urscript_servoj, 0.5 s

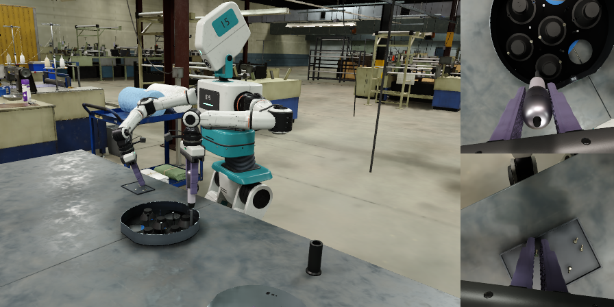R joints 75 31 -96 80 -82 82 65, 428 -146 778, -32 11 -94, 31 95 0, 10. L joints 91 76 -91 111 -90 90 30, 402 375 923, 1 0 -100, -10 -100 0, 36. Torso joints 358. Base. Camera 932 1531 1409, -49 -83 -27, -86 50 3
servoj([1.3033, 0.5431, -1.6782, 1.3920, -1.4290, 1.4287, 1.1305]) # right
rq_move(236) # right
servoj([1.5862, 1.3208, -1.5927, 1.9446, -1.5675, 1.5638, 0.5322]) # left
rq_move(184) # left
set_torso([0.358])
set_base([0.000, 0.000, 0.0000])

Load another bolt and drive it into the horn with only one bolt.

servoj([1.3007, 0.5437, -1.6791, 1.3905, -1.4306, 1.4253, 1.1284]) # right
rq_move(254) # right
servoj([1.5800, 1.3251, -1.5954, 1.9405, -1.5647, 1.5508, 0.5245]) # left
rq_move(254) # left
set_base([0.000, 0.000, 0.0005])
